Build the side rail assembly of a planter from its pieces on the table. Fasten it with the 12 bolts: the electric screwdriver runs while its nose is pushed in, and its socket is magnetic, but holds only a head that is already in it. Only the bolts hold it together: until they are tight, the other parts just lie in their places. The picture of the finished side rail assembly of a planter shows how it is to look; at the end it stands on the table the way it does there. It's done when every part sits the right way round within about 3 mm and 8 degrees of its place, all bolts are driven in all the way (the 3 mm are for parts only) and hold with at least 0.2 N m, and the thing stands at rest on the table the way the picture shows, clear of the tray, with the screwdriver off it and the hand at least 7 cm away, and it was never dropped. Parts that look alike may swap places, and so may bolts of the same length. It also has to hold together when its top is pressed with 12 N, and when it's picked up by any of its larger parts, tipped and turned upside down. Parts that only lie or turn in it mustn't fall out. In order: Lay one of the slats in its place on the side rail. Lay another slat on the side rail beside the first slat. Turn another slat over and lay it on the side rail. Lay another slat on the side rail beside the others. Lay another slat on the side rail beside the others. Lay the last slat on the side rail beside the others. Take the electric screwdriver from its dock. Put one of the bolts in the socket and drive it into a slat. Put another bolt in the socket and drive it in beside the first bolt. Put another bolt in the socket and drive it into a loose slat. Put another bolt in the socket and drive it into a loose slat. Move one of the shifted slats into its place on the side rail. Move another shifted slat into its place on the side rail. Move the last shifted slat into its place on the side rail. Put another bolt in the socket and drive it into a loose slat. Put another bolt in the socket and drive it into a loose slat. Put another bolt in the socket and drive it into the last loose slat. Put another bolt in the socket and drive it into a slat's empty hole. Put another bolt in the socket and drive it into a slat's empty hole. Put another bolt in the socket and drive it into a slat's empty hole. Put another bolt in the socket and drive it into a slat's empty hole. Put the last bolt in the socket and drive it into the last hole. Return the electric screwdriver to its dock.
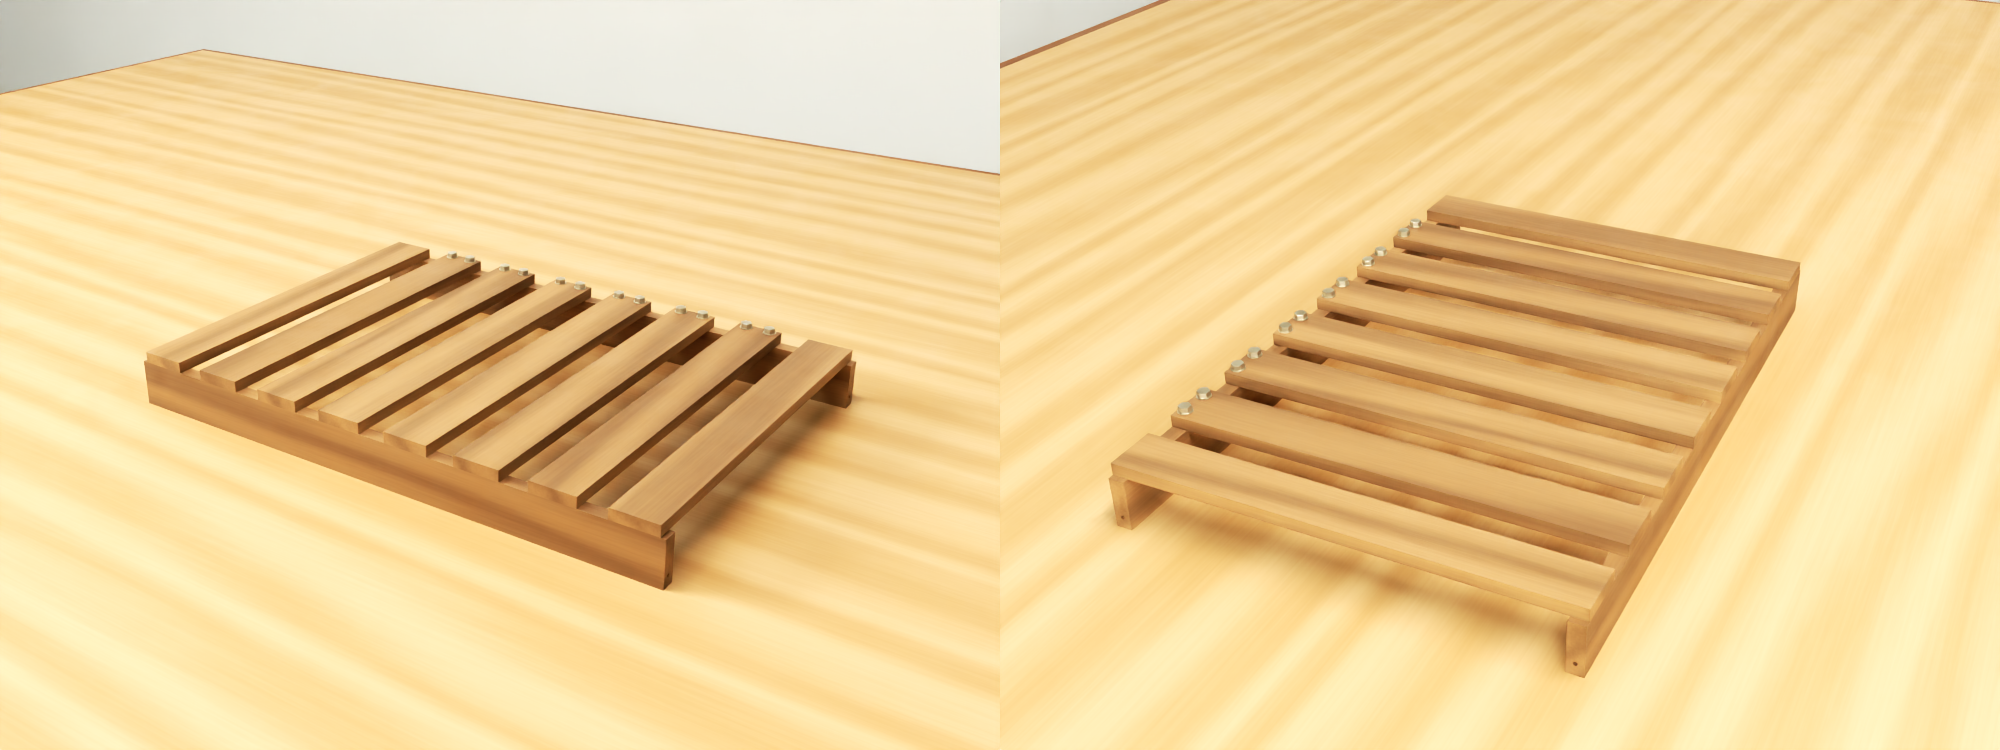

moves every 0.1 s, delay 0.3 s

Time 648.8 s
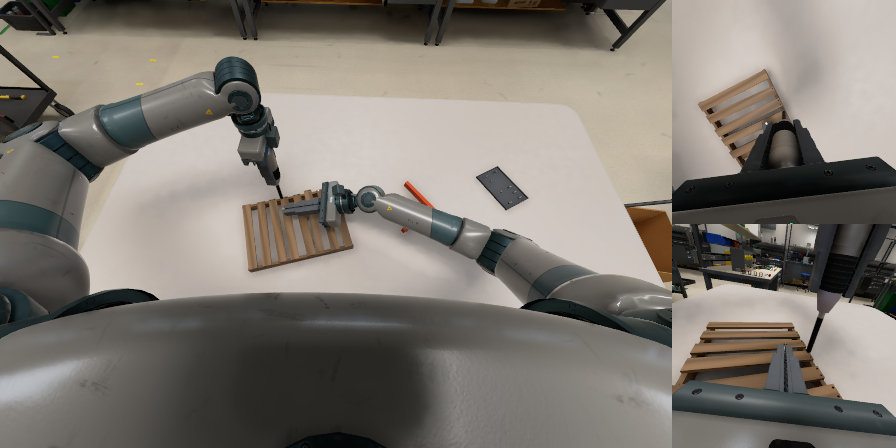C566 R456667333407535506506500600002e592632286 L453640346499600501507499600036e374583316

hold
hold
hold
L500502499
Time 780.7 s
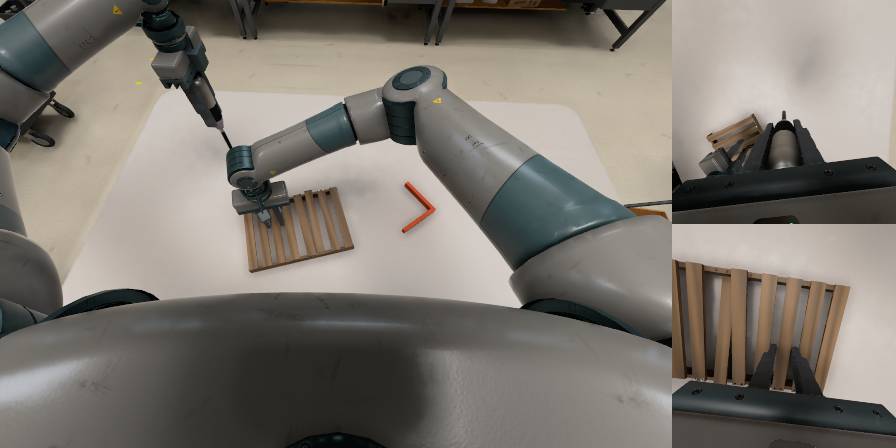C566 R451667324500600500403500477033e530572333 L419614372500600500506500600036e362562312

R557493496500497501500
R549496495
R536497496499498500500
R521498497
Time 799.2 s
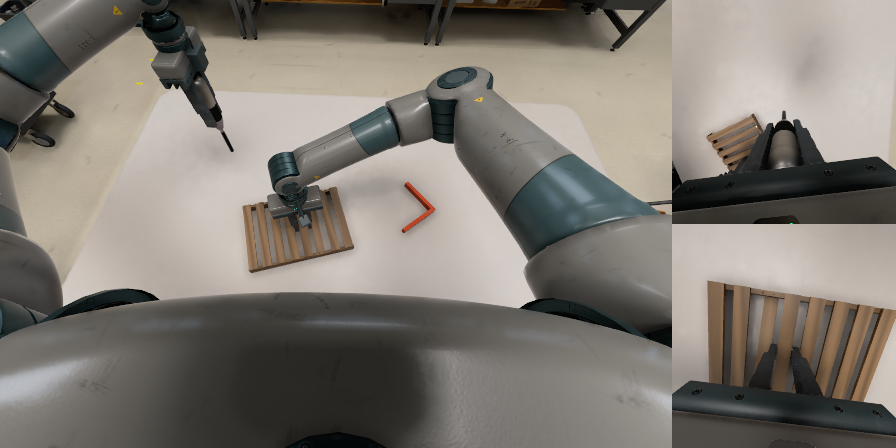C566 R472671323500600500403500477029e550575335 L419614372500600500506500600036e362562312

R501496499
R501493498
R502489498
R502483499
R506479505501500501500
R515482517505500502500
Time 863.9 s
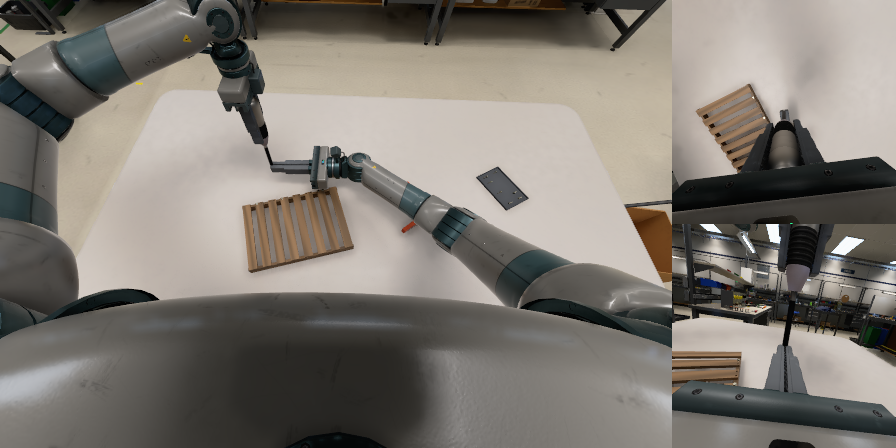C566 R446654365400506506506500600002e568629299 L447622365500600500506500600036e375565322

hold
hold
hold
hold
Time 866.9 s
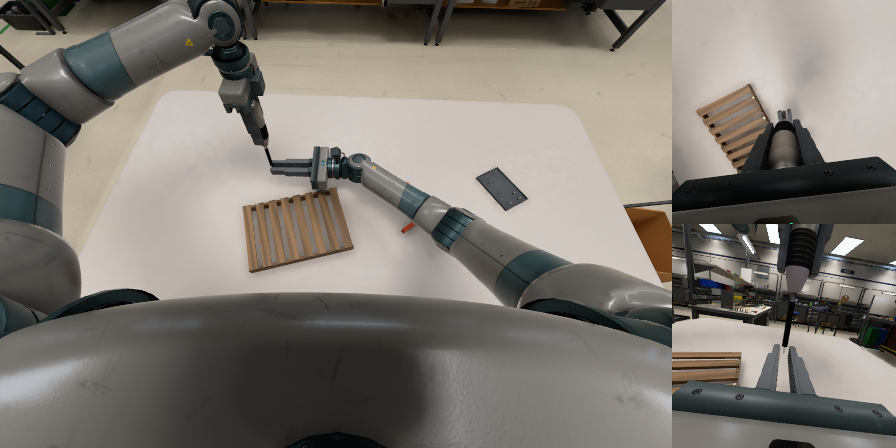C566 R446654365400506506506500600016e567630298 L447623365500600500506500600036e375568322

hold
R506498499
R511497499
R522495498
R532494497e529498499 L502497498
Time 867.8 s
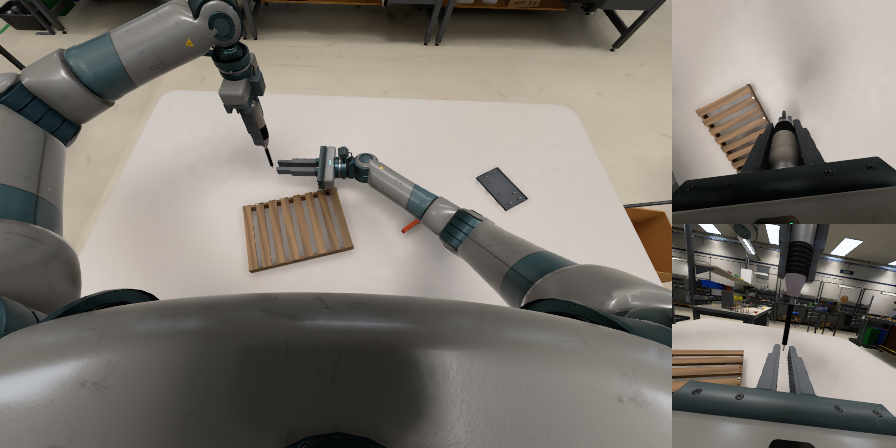C566 R452654364400506506506500600015e572630297 L447623365500600500506500600036e375568322

R567503494505498485500 L548499470e526494518
R568503496505498484500 L553502466500501500500e530493520
R569505497505498484500 L548510468
R570506497504498484500 L539518474
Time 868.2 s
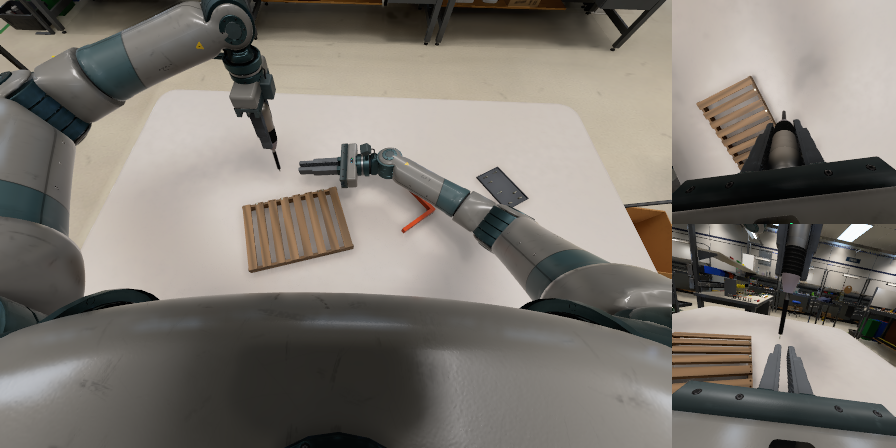C566 R473654363402519507506495600012e595622297 L457622359499600500506500600036e380568325

R570507498504498484500 L524526483500500500500
R569507499504497484503 L512528490
R568506498504497484500 L504524495
R569505497504497483497 L500517498
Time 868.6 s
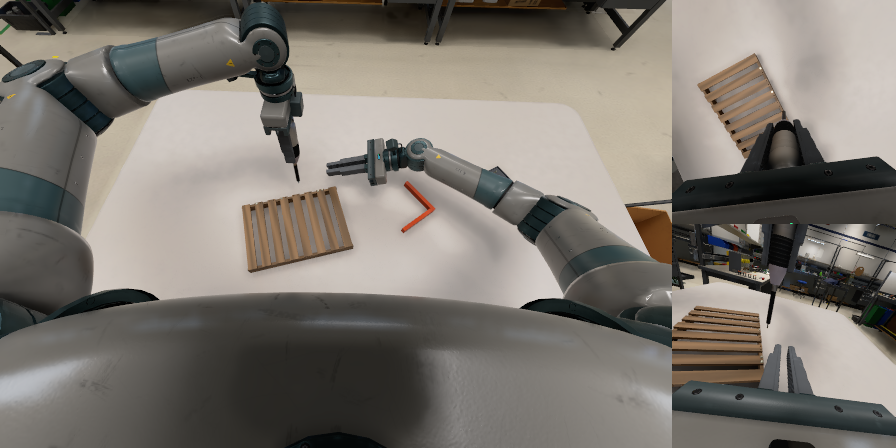C566 R492655362406534506503490599012e608614296 L469626352499600500507500600036e387567329

R570504495504497483500 L499510499
R570503494504497483500
R570504494504496484500
R569504494503496484500e527468490
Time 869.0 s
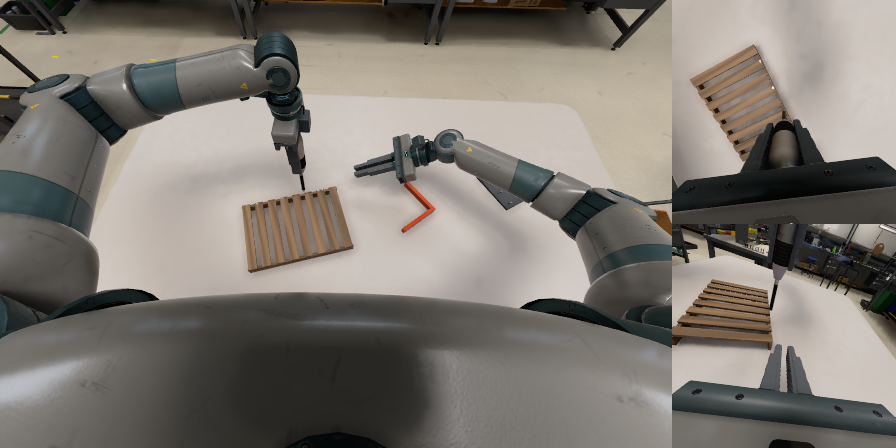C566 R517658361414551506498485599010e625600293 L471634350499600500507500600036e389573329

R569504493503496484500
R570503494503496483500
R571504493503496483500
R572504493503496483500
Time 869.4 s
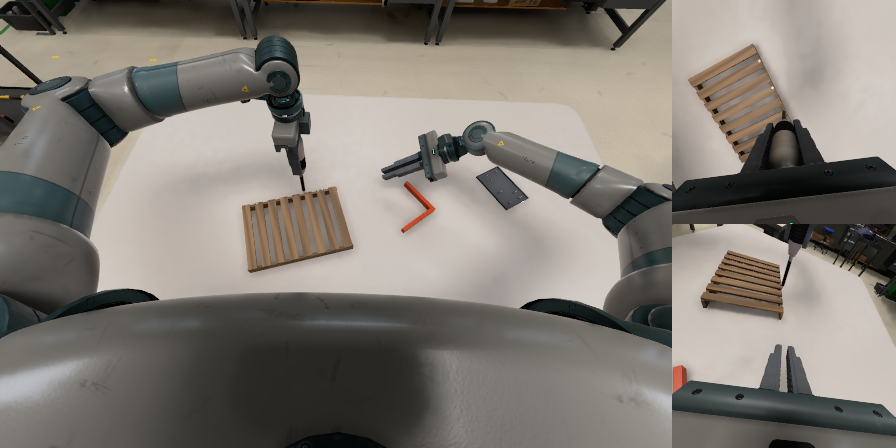C566 R539659360424565505491482598010e635590289 L471635350499600500507500600036e389573329

R571505495502495483500
R569505497502495483500
R568506498502495484500
R568505498502495484500
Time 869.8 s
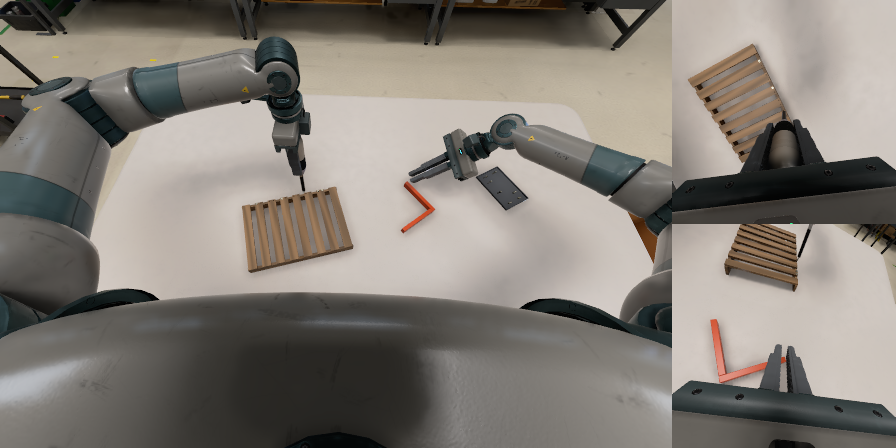C566 R561661358437578505484481597010e642583284 L471635350499600500507500600036e389573329

R570504498502495483500
R570502497502495483500
R571503498502495483500e508484495
R571503498501495483500
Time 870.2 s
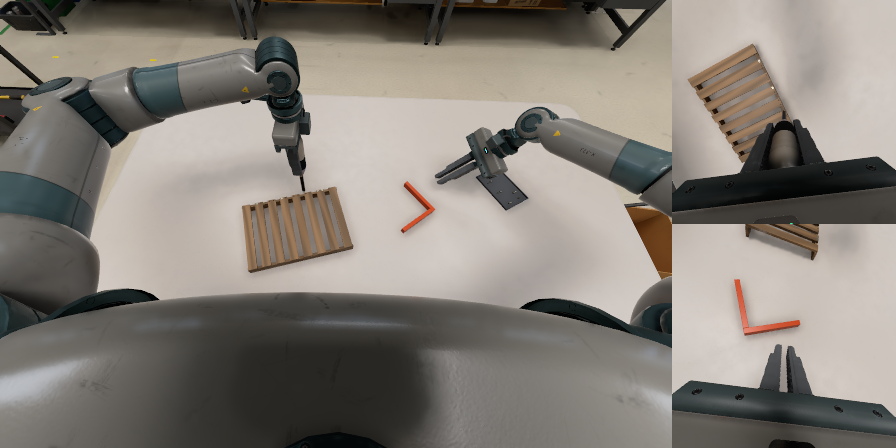C566 R580663358449586503476482596010e645579281 L471635350499600500507500600036e389573329

R572504497501495483500
R571503496501495483500
R572502495501495483500
R573500496500495483500
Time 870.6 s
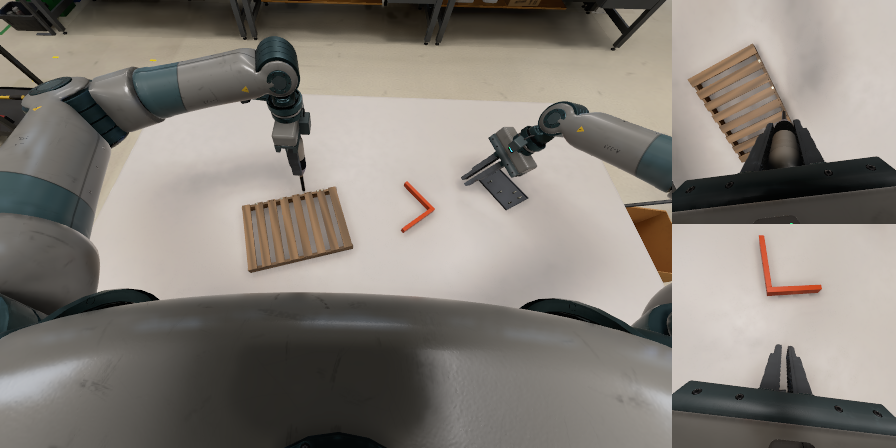C566 R606665357467594502467486593010e648572278 L471635350499600500507500600036e389573329

R573499496500495484500
R570501495500495484500
R564507494500495485500 L499498499
R554512494500495487500
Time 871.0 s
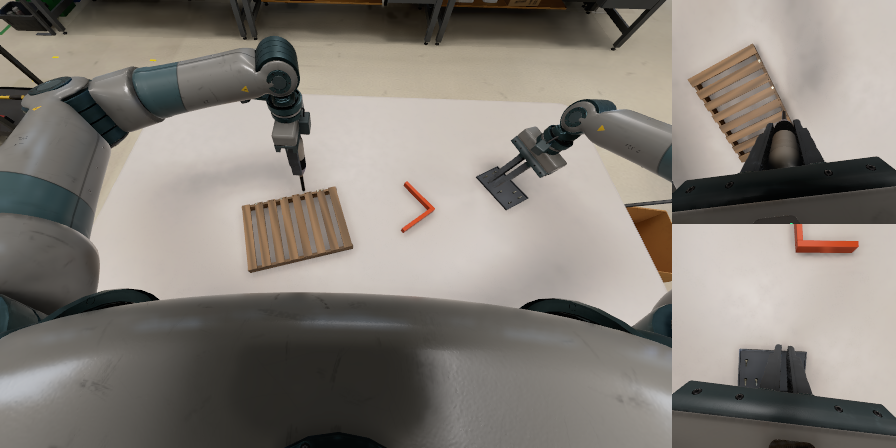C566 R629665356484599501460492591010e650570276 L471635350499600500507500600036e388573329

R537514495499497490500
R519513497
R506508499
hold
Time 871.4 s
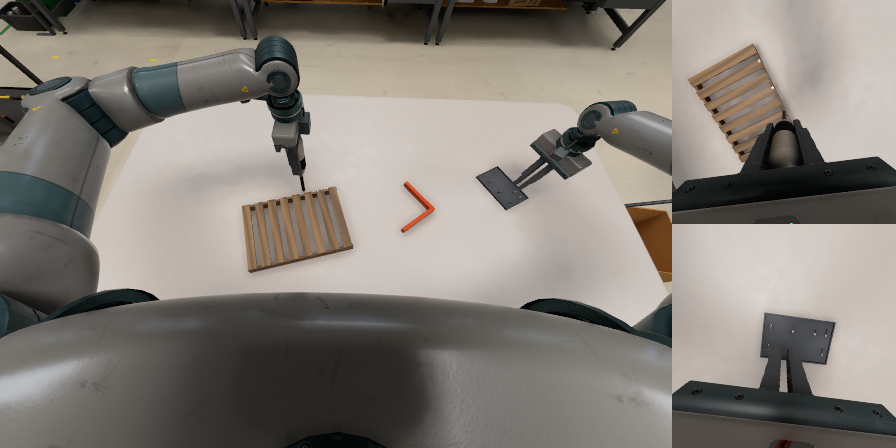C566 R646668355497600501455498589010e650569275 L471635350499600500507500600036e388573329

hold
hold
hold
hold
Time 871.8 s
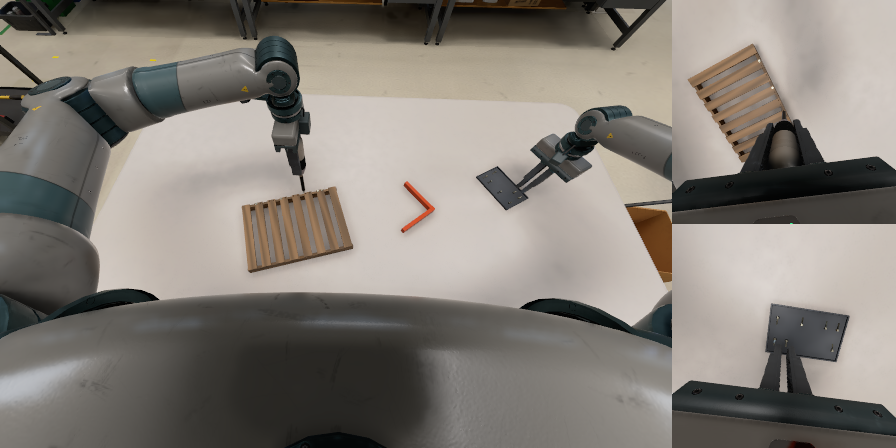C566 R649671355500600500455500589010e650571276 L471635350499600500507500600036e388573329

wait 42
R499499499501500500497
R499502499501500500507
R499504500
R498505500
R498506500500500500497
R498506500
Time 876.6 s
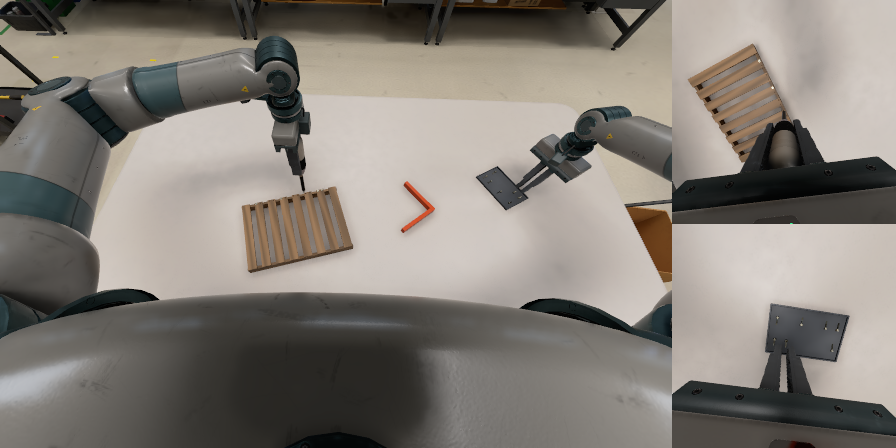C566 R649671355500600501455500589010e650571276 L471635350499600500507500600036e388573329

R498506500500500500503
R498504499
R496502498
R496500497
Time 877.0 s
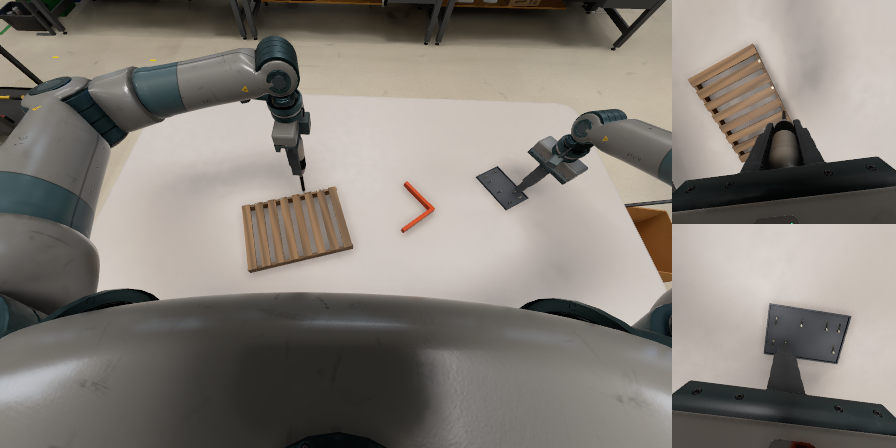C566 R649673355500600501455500589000e649572276 L471635350499600500507500600036e388573329

R496499497
R498499498500500500508
hold
hold
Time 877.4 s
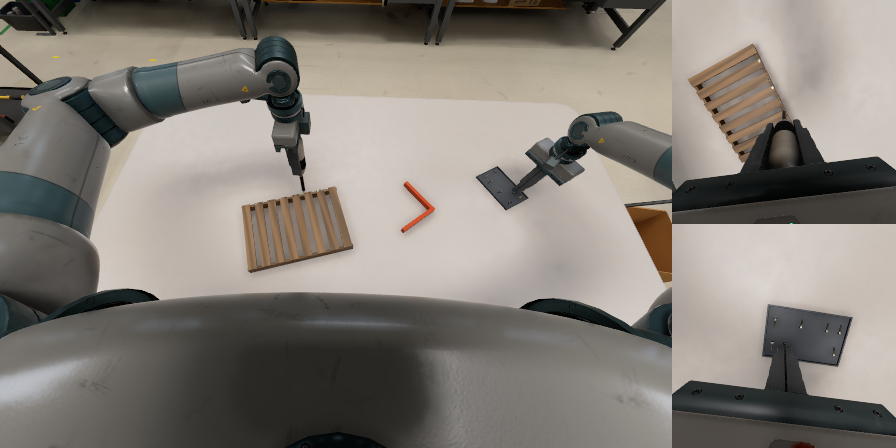C566 R648675355500600501455500589002e649572276 L471635350499600500507500600036e388573329

R500498500
hold
R500500500
R500502499
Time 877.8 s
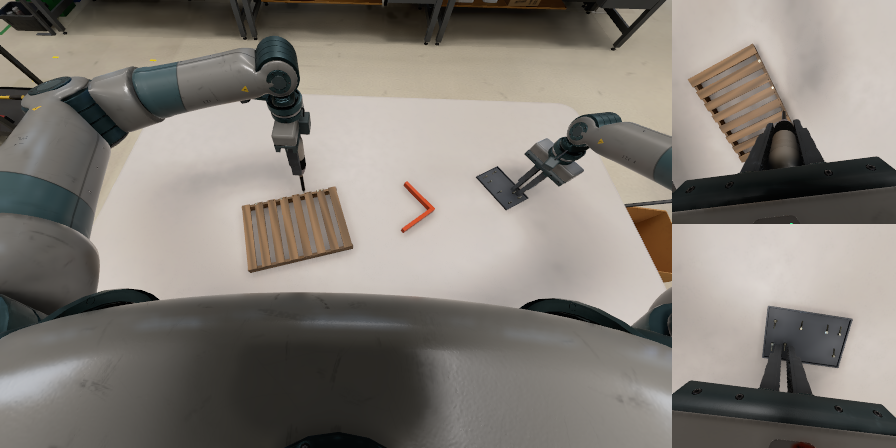C566 R648675355500600500455500589010e649573276 L471635350499600500507500600036e388573329

R500503499
R500503499
R499501499
R499500499500500500497
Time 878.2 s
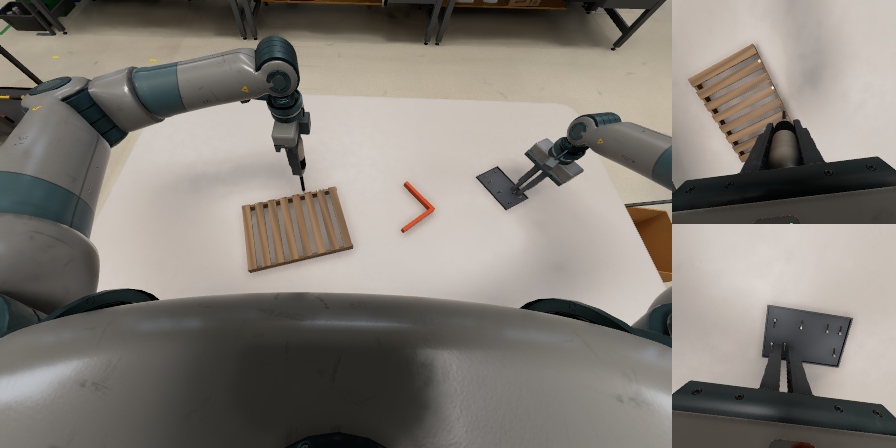C566 R648676355500600500455500589010e649573277 L471635350499600500507500600036e388573329

hold
R499499499500500500497
hold
hold
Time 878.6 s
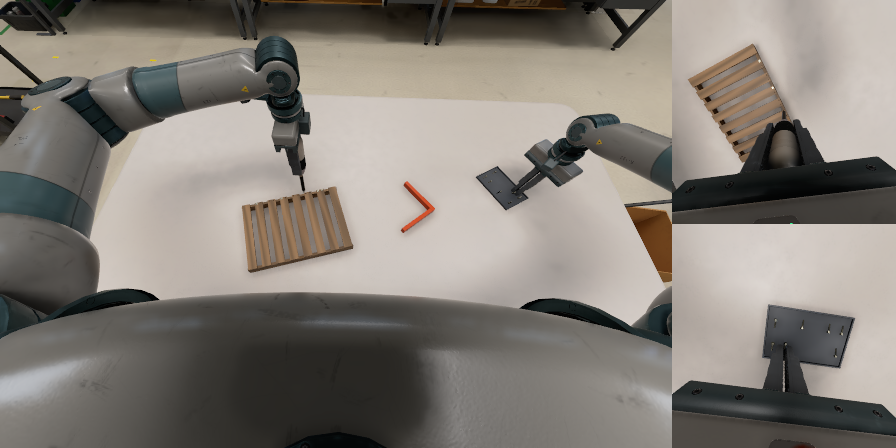C566 R648676355500600500454500589005e649573277 L471635350499600500507500600036e389573329

hold
hold
R499499499500500500507
hold
hold
